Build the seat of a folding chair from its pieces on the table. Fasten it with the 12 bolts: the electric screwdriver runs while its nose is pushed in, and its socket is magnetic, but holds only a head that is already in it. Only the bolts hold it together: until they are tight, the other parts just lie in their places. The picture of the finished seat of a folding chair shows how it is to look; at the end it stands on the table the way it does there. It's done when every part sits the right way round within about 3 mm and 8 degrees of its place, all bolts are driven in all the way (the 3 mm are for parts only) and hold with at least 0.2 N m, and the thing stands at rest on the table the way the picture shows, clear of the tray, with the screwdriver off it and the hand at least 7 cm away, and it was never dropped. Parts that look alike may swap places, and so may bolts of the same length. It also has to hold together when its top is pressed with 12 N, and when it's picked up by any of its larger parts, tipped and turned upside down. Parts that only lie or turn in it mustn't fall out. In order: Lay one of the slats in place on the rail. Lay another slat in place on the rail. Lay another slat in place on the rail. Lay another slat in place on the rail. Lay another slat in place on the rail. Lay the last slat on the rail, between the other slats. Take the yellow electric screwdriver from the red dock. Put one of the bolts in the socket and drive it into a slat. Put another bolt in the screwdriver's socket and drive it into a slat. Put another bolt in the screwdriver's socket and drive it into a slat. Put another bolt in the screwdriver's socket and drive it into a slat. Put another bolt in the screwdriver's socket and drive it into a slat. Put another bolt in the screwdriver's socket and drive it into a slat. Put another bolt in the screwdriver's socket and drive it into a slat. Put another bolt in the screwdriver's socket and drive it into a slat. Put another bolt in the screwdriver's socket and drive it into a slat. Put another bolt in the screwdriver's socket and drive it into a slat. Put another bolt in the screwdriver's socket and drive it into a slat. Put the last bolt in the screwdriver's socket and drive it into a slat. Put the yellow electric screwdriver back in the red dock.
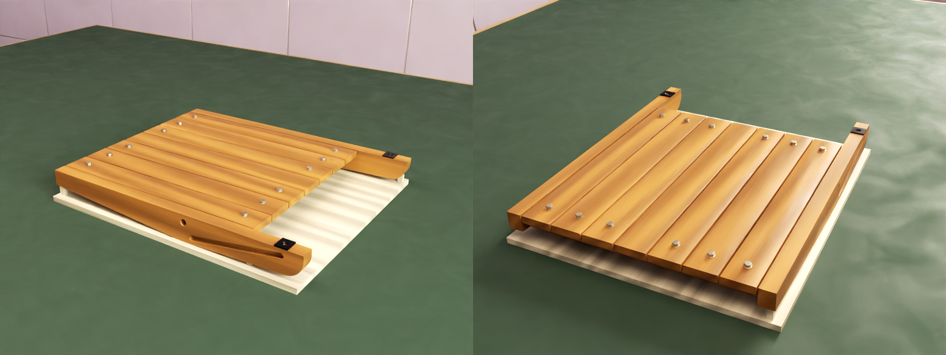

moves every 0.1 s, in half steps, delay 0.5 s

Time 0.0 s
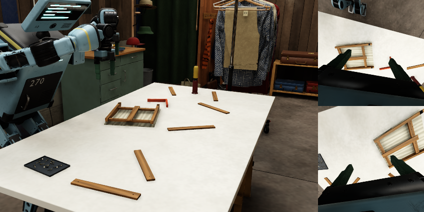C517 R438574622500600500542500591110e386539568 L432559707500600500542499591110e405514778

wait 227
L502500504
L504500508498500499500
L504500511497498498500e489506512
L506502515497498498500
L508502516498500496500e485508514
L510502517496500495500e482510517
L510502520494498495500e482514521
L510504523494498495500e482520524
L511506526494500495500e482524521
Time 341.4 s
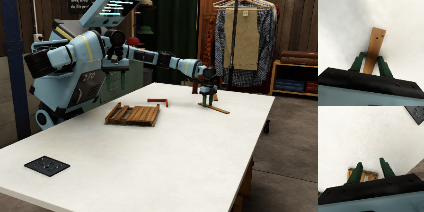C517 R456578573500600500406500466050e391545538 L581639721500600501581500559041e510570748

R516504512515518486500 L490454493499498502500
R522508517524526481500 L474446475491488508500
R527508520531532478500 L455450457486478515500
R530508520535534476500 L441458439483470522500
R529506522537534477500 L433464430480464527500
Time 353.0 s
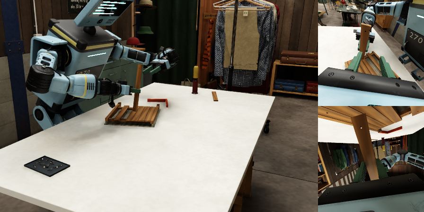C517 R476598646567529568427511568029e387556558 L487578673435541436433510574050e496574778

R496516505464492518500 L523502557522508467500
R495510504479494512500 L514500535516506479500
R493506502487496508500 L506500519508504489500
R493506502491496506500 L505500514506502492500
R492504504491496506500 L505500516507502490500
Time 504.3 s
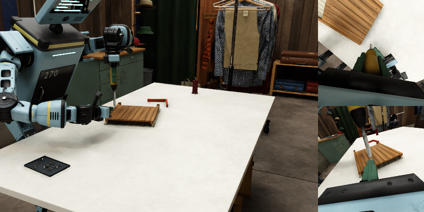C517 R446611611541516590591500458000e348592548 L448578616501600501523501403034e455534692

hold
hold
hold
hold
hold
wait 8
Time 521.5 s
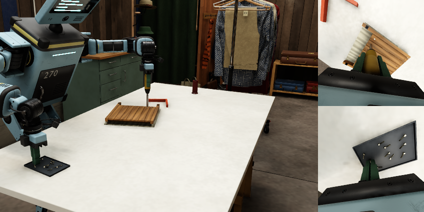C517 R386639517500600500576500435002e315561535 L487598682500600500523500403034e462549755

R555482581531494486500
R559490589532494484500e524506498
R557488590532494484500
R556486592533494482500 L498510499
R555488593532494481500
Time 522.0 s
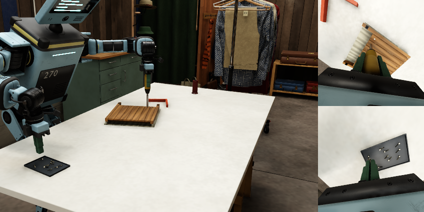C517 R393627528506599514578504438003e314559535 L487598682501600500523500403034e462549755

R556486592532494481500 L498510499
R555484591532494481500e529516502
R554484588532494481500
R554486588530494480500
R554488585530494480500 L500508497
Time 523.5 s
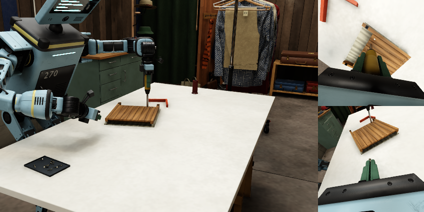C517 R436616598538542583590505456002e340581541 L487599682500600500523500403034e462549755

R515496524509500494500e515514514 L498510499
R507498510504500498500
R503500502 L498510499
L498510499e499498502
hold
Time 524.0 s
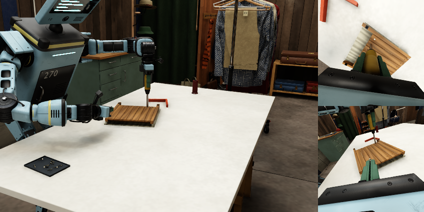C517 R446612616541517589591500458002e349594550 L487599682501600500523500403034e462549755

L498510499
hold
hold
hold
L500510497
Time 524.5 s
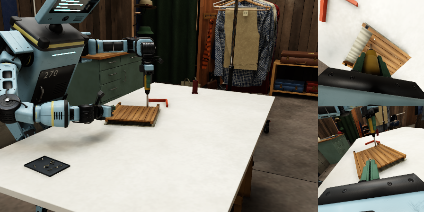C517 R447612617542515590591500458002e350594551 L487599682501600500524500403034e462548755

hold
hold
hold
hold
hold
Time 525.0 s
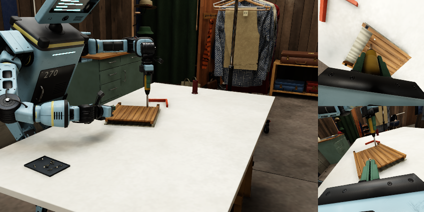C517 R447612617541516590591500458002e350594551 L487599682501600500524500403034e462548754

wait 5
L498508499
L498500499497498500500
L498492499497494500500
L500488497497490500500
L500486497499488502500
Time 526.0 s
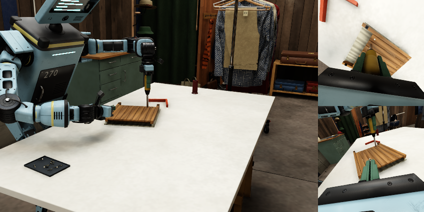C517 R447612617541516590591500458002e350594551 L487600682501600500524500403034e462548754

L500484497
hold
hold
hold
hold
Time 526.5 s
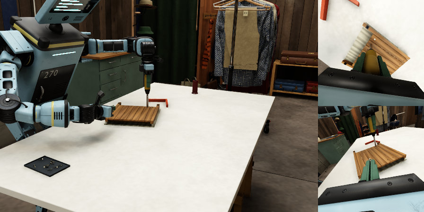C517 R447612617541516590591500458002e350594551 L487598682500600500530500405034e462548754

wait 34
L500496500
L498480499
L498460496
L489460482
L476472462
L462476444500502500500e509482457
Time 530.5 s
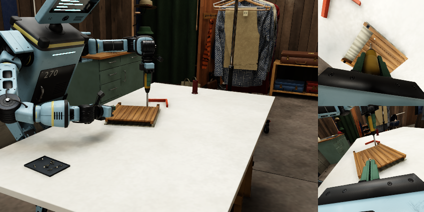C517 R447612617541516590591500458002e350594551 L487597682500600500531499405034e462548754

L453468430500504500500
L447466421
L443468415500502500500
L446468415500504500500e504476421
Re500504497 L448468416
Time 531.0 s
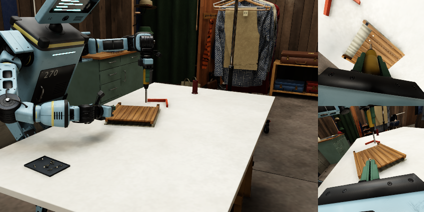C517 R447612617541516590591500458002e350594551 L483589676500600499530499405034e463544748

L447470418500502500500
L451464416497504500500
L449472417
L450464413500502500500
L449464412498504499500
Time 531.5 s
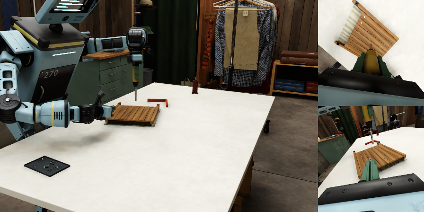C517 R447613617541516590591501458002e349595550 L468581652500600500527500404034e465538728

L449468415498504499500
L459480432e467482431
L470494450500502500500
L485506474
L496512492
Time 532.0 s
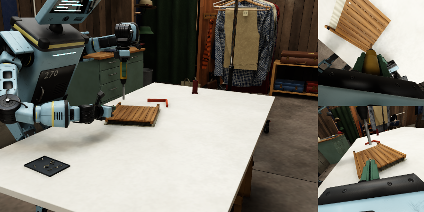C517 R447612617541516590591500458002e350595551 L455572630500600500525500403034e459532704

L502518501
L502518501
L500516500
L500514500
R500498500 L500512500
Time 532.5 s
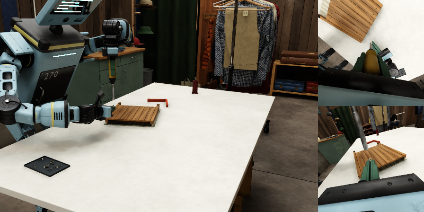C517 R447612617541516590591500458002e350595550 L447571616500600499523499403034e454531692

L500510500
L500508500
L500508500
L500508500
L500510500
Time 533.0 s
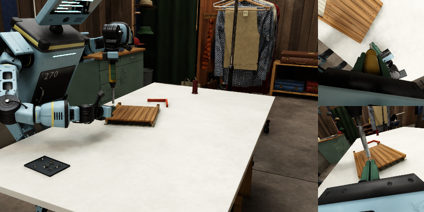C517 R447612617541516590591500458002e350595550 L447575616500600499523499403034e455534692

L500512500
L502512501
R499494502 L502510501
L499510502
hold
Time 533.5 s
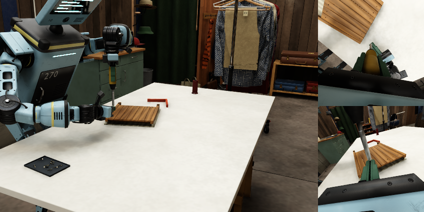C517 R447612617541516590591500458002e350595550 L447577616500600499523499403034e455535692

hold
hold
hold
L500500500
L498496499
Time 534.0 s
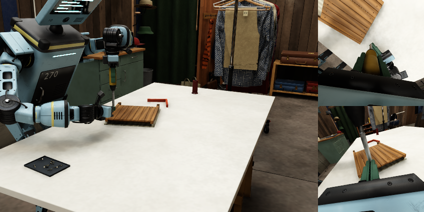C517 R447612617542517589591500458002e349595550 L447578617500600499523500403034e455536693

L498498499e500492503
hold
hold
hold
hold
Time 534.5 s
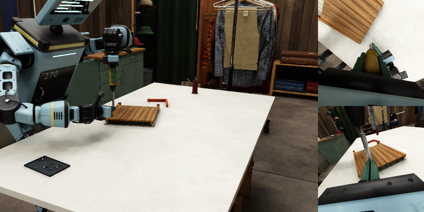C517 R447612617542516589591500458002e349595550 L447578617500600500523500403034e455535692

hold
hold
hold
hold
hold
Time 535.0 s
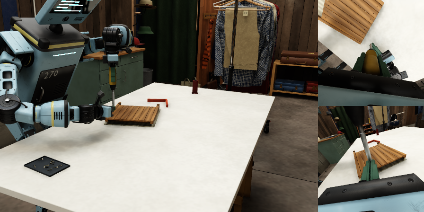C517 R447612617541516590591500458001e349594550 L447577617500600500523500403034e455534693

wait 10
R500498500501500498515
R500498500501500498514
hold
hold
hold
hold
hold
hold
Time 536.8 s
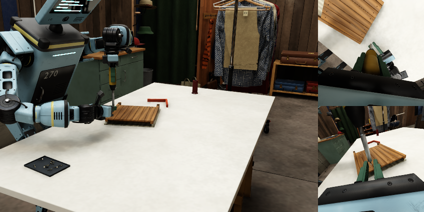C517 R447612617542515590591500458015e349595550 L447578616500600499523499403034e455534693

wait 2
L500496500
L499482502
L499466504
R494498485 L512470527
R486496465499500502500 L528490553
R477502440492502511500 L539508574
R469510422483502522503 L545516583e532510584
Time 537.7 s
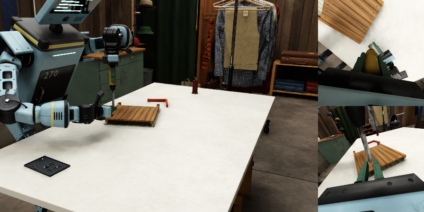C517 R447612617542515590591500458015e349595550 L447577617500600499523499403034e455534693

R464516408476504529500 L545516586
R463518403473506532495 L543514587
R461522401473508532500 L541518588
R463522403473508532500e479446474 L540522590e511514593
R463518403473510532500 L540522590
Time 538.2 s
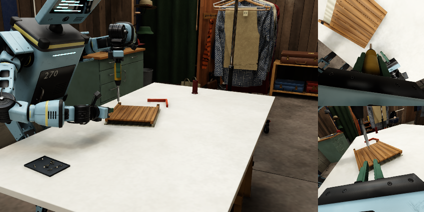C517 R442613602540527587590506456018e344589546 L456576634500600499523499403034e461534708

R462514404472510531500 L542518591
R458514402470512530500 L541518588
R455514399471512528503 L540520587e488514583
R455516397471514528500e484466491 L536520579
R458520396470516527495 L534518568e486508562
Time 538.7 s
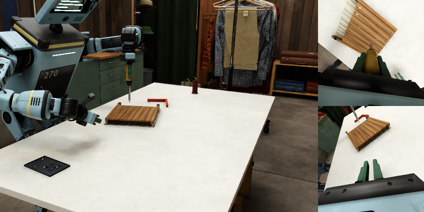C517 R432618578535556575582519447013e337574538 L466581656500600499523499403034e465539732

R457526401470516527500 L523520552
R463506395469516524500 L517498530
R460516400469516524500 L505506516
R461514401469518522500
R458512399467518521500
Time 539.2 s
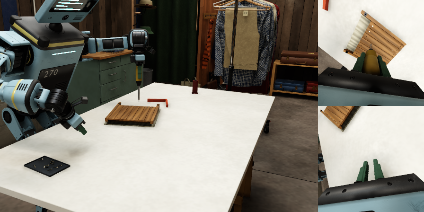C517 R420623550524582552568524431011e332565535 L476588678499600500523500403034e462544753

R456508398467518521503
R462506407468516519500e504486498
R468504419474514515497
R479502442480512510500
R487502463486508505500
